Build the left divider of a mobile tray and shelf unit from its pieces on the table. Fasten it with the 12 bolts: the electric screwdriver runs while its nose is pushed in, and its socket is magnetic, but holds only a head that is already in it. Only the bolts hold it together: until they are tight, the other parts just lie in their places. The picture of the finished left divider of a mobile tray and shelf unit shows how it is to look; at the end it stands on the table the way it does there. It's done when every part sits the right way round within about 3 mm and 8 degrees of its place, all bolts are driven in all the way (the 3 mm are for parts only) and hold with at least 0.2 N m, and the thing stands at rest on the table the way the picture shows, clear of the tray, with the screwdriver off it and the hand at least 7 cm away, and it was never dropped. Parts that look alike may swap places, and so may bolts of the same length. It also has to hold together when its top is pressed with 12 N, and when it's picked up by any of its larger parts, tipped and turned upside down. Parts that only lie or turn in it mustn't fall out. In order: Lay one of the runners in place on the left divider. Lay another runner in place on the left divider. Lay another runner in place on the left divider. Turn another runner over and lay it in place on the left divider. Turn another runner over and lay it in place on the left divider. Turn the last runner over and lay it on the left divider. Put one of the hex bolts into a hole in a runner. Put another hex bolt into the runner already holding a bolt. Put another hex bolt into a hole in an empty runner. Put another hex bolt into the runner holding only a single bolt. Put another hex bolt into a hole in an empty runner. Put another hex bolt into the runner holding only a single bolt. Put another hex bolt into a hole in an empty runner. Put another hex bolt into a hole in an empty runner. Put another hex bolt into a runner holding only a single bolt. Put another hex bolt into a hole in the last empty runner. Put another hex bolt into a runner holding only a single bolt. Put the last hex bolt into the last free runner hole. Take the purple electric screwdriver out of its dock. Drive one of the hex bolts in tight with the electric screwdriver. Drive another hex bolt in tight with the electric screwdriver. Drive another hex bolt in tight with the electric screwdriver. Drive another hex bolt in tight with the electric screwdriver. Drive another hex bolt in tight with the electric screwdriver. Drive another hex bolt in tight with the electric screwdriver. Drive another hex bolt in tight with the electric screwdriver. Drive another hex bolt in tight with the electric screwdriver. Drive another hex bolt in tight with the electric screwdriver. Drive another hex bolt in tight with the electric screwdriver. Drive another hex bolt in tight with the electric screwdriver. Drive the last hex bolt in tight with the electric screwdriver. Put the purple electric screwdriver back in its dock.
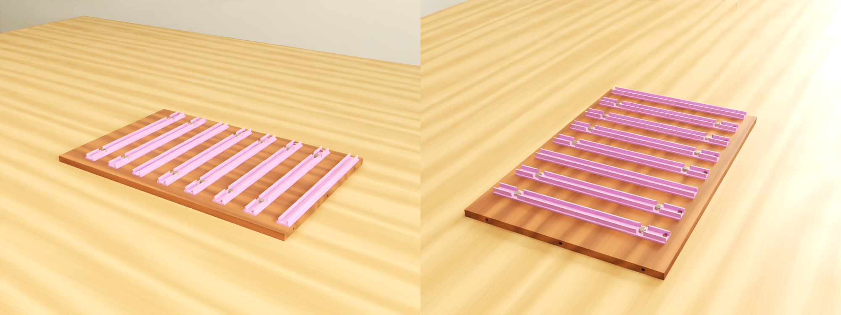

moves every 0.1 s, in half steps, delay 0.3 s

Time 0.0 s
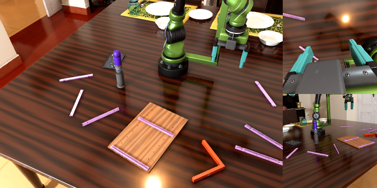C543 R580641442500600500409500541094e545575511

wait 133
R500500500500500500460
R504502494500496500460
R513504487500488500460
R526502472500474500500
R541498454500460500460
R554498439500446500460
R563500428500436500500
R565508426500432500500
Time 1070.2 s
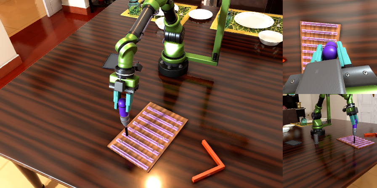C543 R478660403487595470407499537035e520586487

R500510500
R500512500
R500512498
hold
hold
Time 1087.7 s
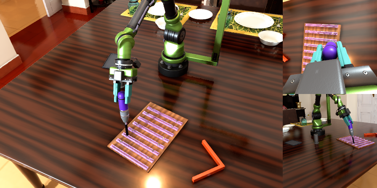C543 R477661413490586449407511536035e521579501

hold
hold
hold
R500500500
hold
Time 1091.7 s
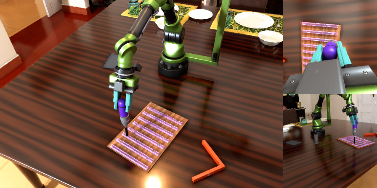C543 R478660403488594469407500537035e520586487

hold
hold
hold
hold
hold
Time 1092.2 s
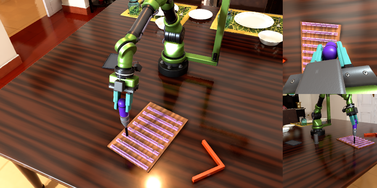C543 R478660403488594469407500537035e520586487

hold
hold
R500500502
hold
R500502500
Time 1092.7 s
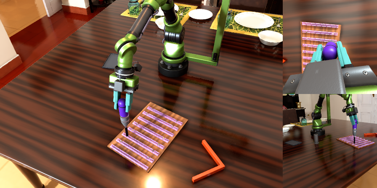C543 R478660403488594469407500537035e520586487

R500506500
R500508500
R500510500
R500510500
R500510500
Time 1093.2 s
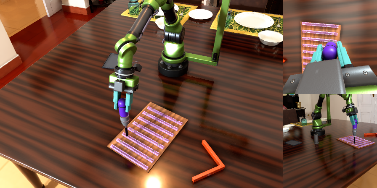C543 R478661403488594469407500536035e520586487

R500510500
hold
hold
hold
R500510498
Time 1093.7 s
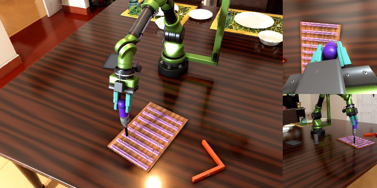C543 R477661403488594469407500537035e520586487

hold
hold
R500510500
hold
hold
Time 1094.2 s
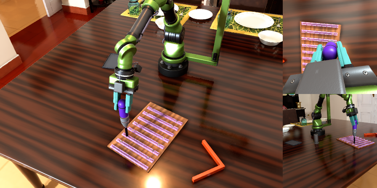C543 R477661403488594469407500537035e520586487

R502510502
hold
hold
hold
R500510502
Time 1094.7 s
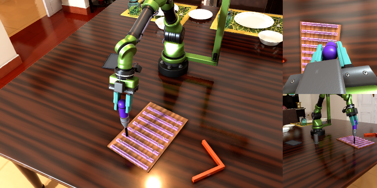C543 R478662403488594469407500536035e520586487

hold
hold
R502510500
hold
hold
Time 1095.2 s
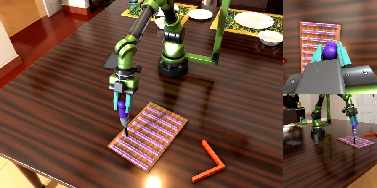C543 R477662403488594468407500536035e520586487

R500510498
hold
hold
R500510500
R500512502
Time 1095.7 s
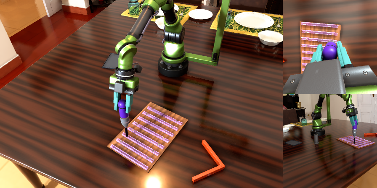C543 R477662403488594469407500536035e520586487

hold
hold
R500510500
hold
hold
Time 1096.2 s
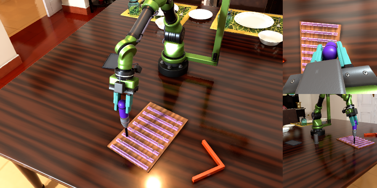C543 R477662403488594468407500536035e520586487

R502512500
hold
hold
R500510502
hold
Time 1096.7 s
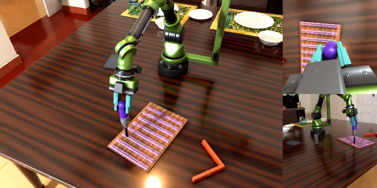C543 R478662403488594469407500536035e520586487

hold
hold
hold
hold
hold
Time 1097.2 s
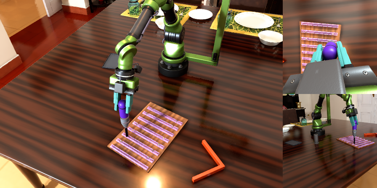C543 R478662403488594468407500536035e520586487

hold
hold
hold
hold
hold
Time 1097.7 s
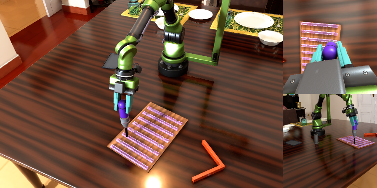C543 R478662403488594468407500536035e520586487

hold
hold
hold
hold
hold
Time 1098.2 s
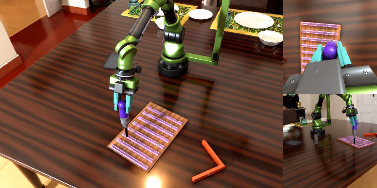C543 R478662403488594468407500536035e520586487

hold
hold
hold
hold
hold
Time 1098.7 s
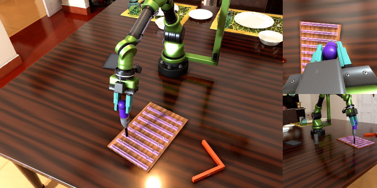C543 R478662403488594468407500536035e520586487

hold
hold
hold
hold
hold
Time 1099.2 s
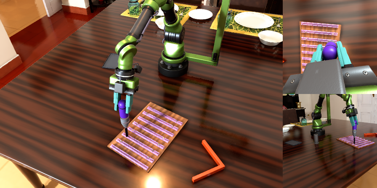C543 R478662403488594468407500536035e520586487

hold
hold
hold
hold
hold
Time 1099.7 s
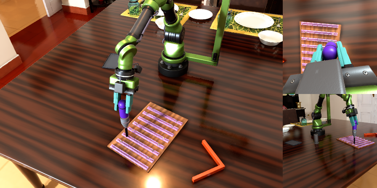C543 R478662403488594468407500536035e520586487

hold
hold
hold
hold
hold
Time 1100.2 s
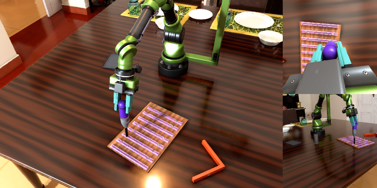C543 R478662403488594468407500536035e520586487

hold
hold
hold
hold
hold
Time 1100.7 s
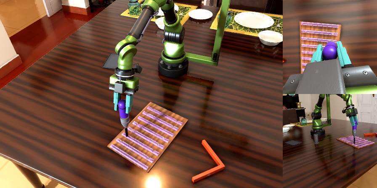C543 R478662403488594468407500536035e520586487

hold
hold
hold
hold
hold
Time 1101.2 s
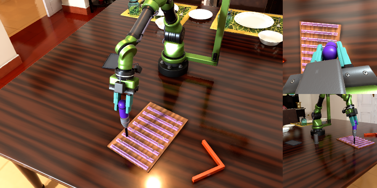C543 R478662403488594468407500536035e520586487

hold
hold
hold
hold
hold
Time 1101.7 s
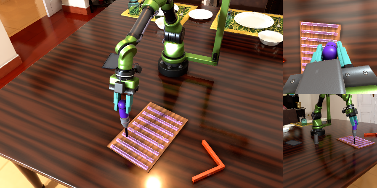C543 R478662403488594468407500536035e520586487

hold
hold
hold
hold
hold
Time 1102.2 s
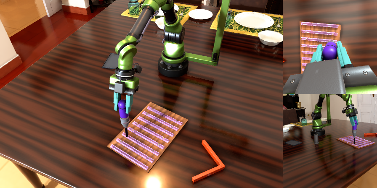C543 R478662403488594468407500536035e520586487

hold
R500506500
R500496500
R504494498504500502500
R510498495508500506500
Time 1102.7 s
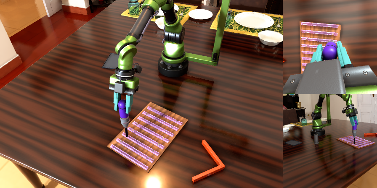C543 R478662403488594468407500536035e520586487

R519500487511500513500
R525500480513500517500
R529500478515500519500
R529502480513500519500
R523500487507500512500
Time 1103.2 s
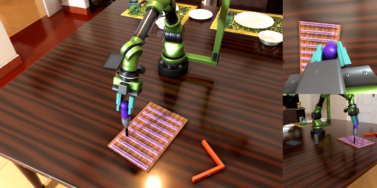C543 R480661401481595474407491536035e522587485

hold
hold
hold
hold
R502498498502500500500
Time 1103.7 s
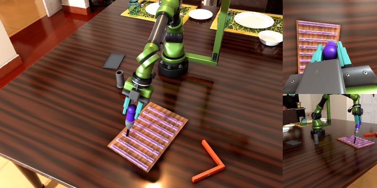C543 R485662397470594481409478535035e528589479

R510500493506500506500
R521504485511500513500
R527508482515500517500
R527510480515500519500
R525510482513500519500
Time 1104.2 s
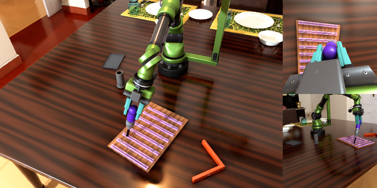C543 R487663396467593484410474535035e529590478

R521510483511500517500
R513508489507500510500
R506504494506500506500
R502500496
R502498498
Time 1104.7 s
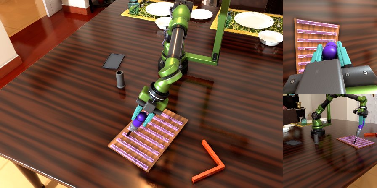C543 R493666392452588495416456530035e537597469

R502492498
R502488498
R500486500498500500500
R496484504496500496500
R486478507493500490500
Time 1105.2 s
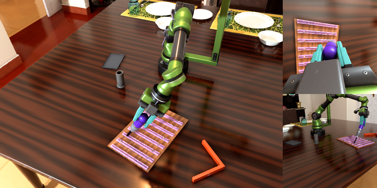C543 R494665391451587496416454530035e538599467

R473472508487498481500
R461470512480498473500
R451470515476500466500
R449476517476500466500
R455484517478500469500
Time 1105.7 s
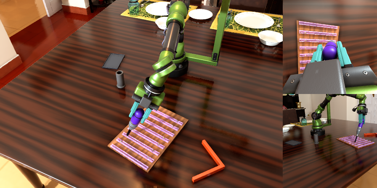C543 R490660392461591489412466532035e534595471

R467490514481502477500
R477492509489502487500
R492496503494500496500
hold
hold
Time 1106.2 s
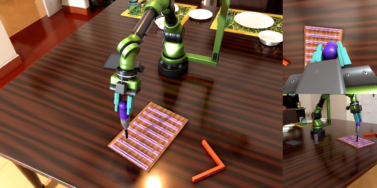C543 R479656396486594470407498537035e521589482

hold
hold
R500498500500500498500
hold
hold
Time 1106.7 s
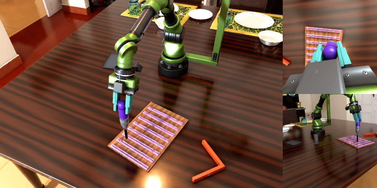C543 R478656396487594469407499536035e520589483

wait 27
R498498500
R488502499500500496500
R474504496503502488500
R454508493503502480500
R438512490504500474500
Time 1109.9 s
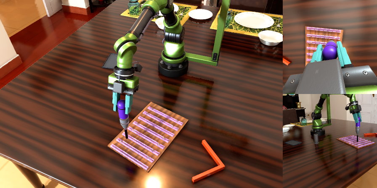C543 R478656396488594469407500536035e519589483

R432516492504500472500
R438514492502500474500
R456510495501500482500
R476508499500500492500
hold
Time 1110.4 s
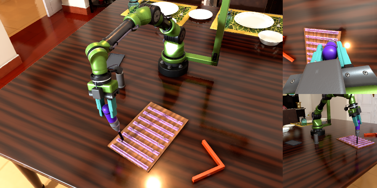C543 R464659394508596473409518537035e505602475

R498500500
hold
R502498500500500498500
hold
hold
hold
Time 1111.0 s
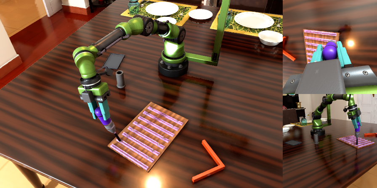C543 R459661394514595473410523537035e498611471

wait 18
R500500500
R502502498
R502504500
R502502500
hold
hold
hold
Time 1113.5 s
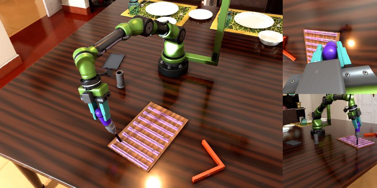C543 R460662394514595473410524537035e498612471

hold
hold
hold
hold
hold
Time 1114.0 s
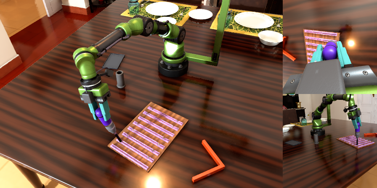C543 R460662394514595473410524537035e498612471

hold
hold
hold
R502500500
R504498500
hold
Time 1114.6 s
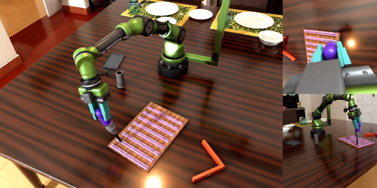C543 R460662394514595473410524537035e498612471

R502498500
R506496500500500502500
R512494501500500506500
R520492503497500512500
R528488506497500516500
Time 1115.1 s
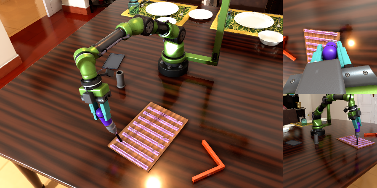C543 R460662394514595473410524538035e498611471

R534490506497500520500
R534492508497500522500
R532494508497500522500
R530494506497500520500
R520496503499500512500
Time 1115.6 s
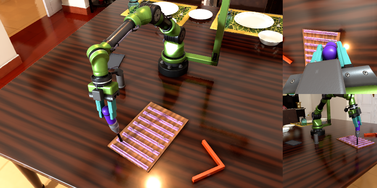C543 R466661394502596471408513537035e507599476

R508496500500498504500
R500498500
R500498500500500500500
R500498500
hold
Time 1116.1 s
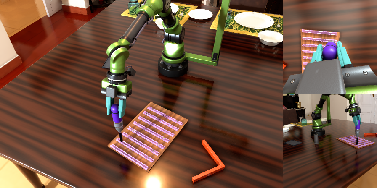C543 R472660396488594469407500537035e516592480

hold
hold
hold
hold
R500498500500500502500
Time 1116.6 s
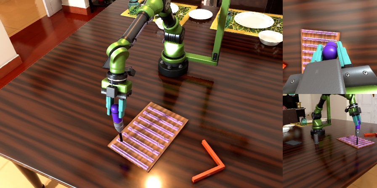C543 R472660395488594469407500537035e516592480

hold
hold
hold
hold
hold
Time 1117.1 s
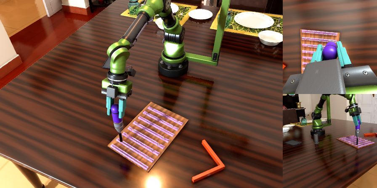C543 R472660395488594469407500537035e516592480

hold
hold
hold
hold
hold
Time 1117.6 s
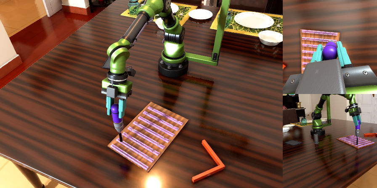C543 R472660395488594469407500537035e516592480

hold
hold
R500498500500500498500
R500500500
R500502500
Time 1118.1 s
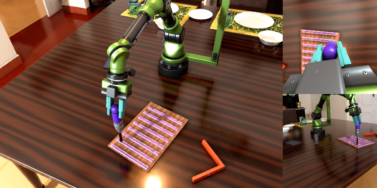C543 R472660395488594469407500537035e516592480

hold
R500502500
hold
R502504500
R502506500
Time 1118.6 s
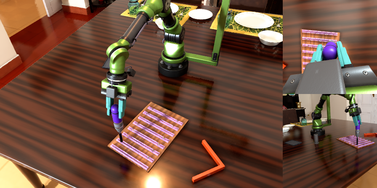C543 R472660395488594469407501537035e516592480

R502508500
R502510500
R500512500
hold
R500510500
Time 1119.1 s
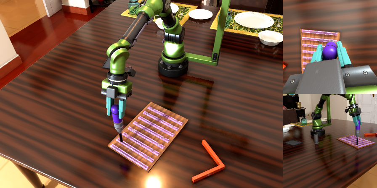C543 R472661395488594469407500537035e516592480

R502510500
hold
R502510500
R500510500
hold
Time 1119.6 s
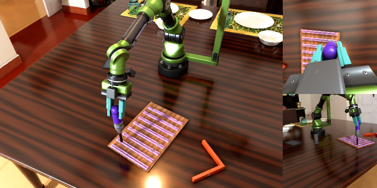C543 R472661395488594469407500537035e516592480

R502510500
hold
hold
R500510500
hold
